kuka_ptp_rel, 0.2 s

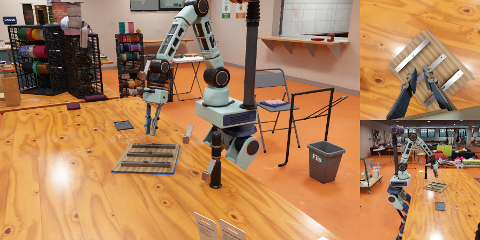R joints -1 15 19 126 -3 24 -10, 456 154 144, 25 15 -96, 51 -86 0, 20. Torso joints 304. Base. Camera 881 1400 620, -39 -86 -31, -91 42 -2

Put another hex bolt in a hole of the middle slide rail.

PTP_REL {A1 -1.40, A2 -0.40, A3 -3.59, A4 -3.35, A5 -1.27, A6 6.20, A7 7.00}
